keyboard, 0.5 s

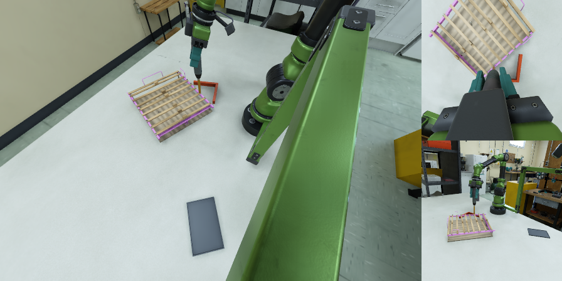R -62 315 509, -30 96 -2, -7 0 100, 34. Camera 528, 0 88 47, 100 0 0

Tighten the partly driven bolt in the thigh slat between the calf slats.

> r12 q3 x34
